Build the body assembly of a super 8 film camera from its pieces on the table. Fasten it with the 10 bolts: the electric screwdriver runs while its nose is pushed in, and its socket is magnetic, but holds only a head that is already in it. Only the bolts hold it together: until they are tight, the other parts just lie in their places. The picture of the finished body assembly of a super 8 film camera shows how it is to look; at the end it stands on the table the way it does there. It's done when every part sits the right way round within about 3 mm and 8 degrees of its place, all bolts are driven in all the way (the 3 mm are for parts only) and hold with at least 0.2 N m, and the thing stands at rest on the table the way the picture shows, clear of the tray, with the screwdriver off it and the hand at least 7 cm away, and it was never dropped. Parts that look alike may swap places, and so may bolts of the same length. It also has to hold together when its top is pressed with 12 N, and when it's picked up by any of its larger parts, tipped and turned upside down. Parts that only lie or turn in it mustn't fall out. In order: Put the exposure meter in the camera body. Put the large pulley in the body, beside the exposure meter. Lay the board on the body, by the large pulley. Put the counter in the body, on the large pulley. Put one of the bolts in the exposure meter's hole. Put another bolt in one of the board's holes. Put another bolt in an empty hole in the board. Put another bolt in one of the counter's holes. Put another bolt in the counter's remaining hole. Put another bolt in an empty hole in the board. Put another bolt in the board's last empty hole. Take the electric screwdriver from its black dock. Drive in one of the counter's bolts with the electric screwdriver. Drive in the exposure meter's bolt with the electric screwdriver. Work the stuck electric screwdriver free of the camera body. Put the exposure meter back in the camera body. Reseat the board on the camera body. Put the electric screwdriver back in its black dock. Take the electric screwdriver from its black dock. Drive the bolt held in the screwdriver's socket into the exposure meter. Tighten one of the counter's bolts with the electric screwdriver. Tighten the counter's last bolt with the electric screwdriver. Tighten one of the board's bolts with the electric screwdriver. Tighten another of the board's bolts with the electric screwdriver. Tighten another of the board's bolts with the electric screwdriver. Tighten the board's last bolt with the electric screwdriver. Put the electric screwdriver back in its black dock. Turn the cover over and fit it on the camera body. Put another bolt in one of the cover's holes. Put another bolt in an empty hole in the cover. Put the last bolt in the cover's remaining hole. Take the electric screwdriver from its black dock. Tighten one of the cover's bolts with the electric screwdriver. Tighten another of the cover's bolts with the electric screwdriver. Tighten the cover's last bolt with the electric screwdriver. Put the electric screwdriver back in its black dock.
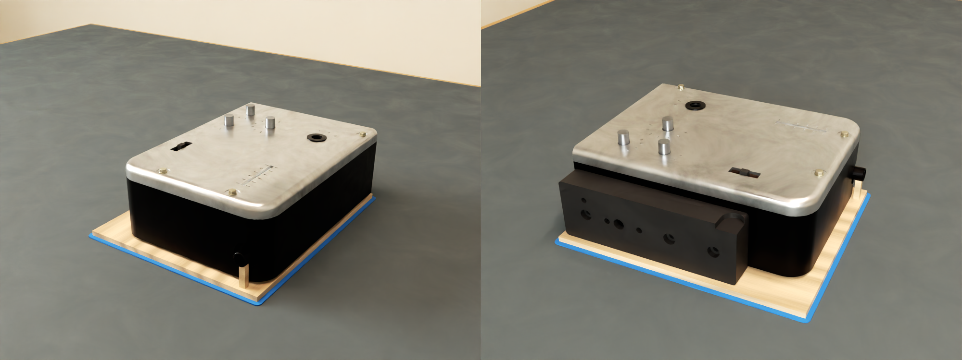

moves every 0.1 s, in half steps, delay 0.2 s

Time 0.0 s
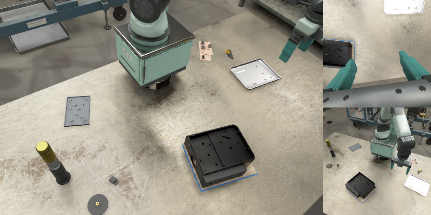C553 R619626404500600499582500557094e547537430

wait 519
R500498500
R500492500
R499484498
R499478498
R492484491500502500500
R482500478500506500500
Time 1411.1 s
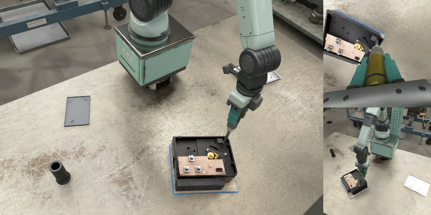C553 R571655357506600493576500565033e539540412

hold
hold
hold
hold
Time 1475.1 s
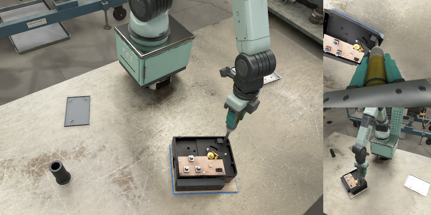C553 R570657356509599495576496565034e538540409

hold
hold
hold
hold
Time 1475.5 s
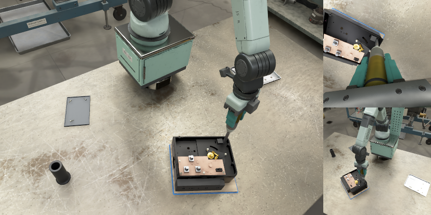C553 R570657356509599495576496565034e538540409

hold
hold
hold
hold
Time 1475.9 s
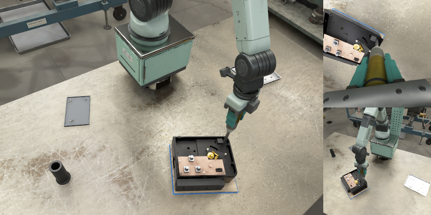C553 R570657356509599495576496565033e538540409

hold
hold
hold
hold
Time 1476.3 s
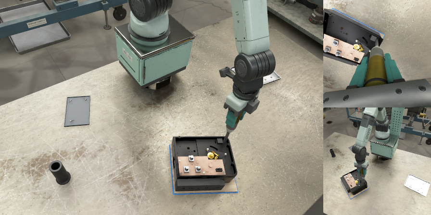C553 R570657356510599495576496565034e537540409

hold
hold
hold
hold
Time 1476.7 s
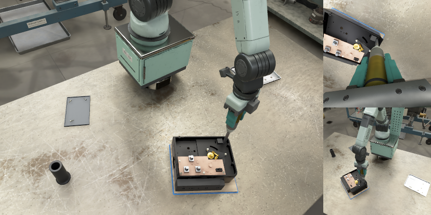C553 R570657356510599495576496565033e537540409

hold
hold
hold
hold
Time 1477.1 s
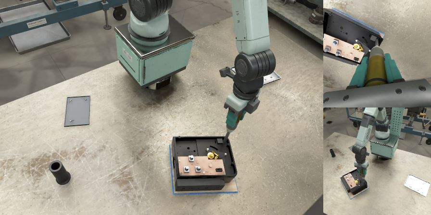C553 R570657356510599495576496565034e538540409

hold
hold
hold
hold
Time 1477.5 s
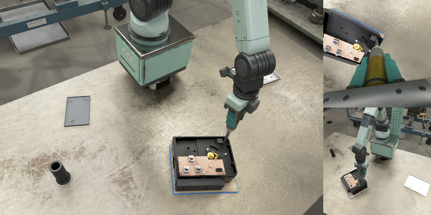C553 R570657356510599495576496565034e537540409

hold
hold
hold
hold
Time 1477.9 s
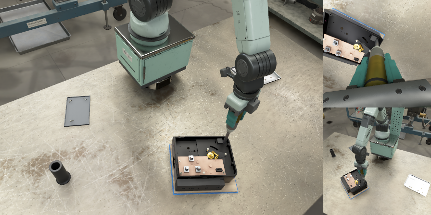C553 R570657356509599495576496565034e538540409

hold
hold
hold
hold
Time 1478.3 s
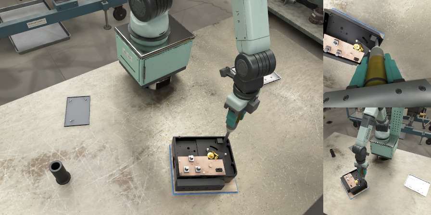C553 R570657356509599495576496565034e538540409

hold
hold
hold
hold
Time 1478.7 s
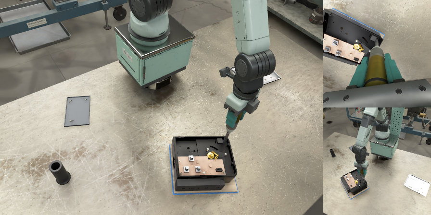C553 R570657356510599495576496565034e537540409

hold
hold
hold
hold
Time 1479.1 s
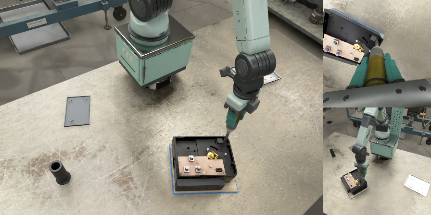C553 R570657356509599495576496565034e538540409

hold
hold
hold
hold
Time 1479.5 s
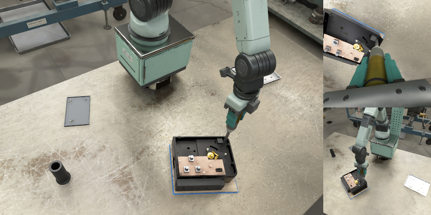C553 R570657356510599495576496565034e537540409

R497504499
hold
R497502499
R497504499
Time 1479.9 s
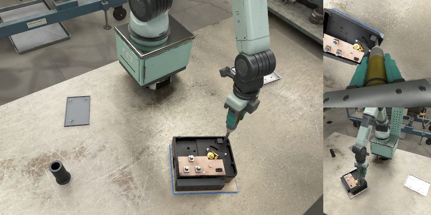C553 R570657356510599495576496565034e537540409

R497502499
hold
hold
hold
